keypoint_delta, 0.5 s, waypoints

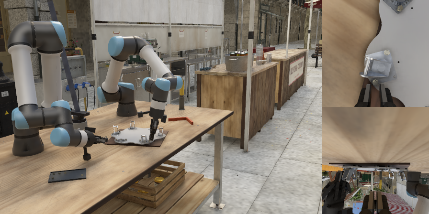R -285 498 1474, 47 33 82, -87 4 49, 3. L -55 521 1602, -22 97 -2, -7 0 100, 12. Camera 576, 0 23 97, 100 2 0

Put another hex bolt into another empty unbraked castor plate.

R502509509497483506505481502 L474453489499500492510501494
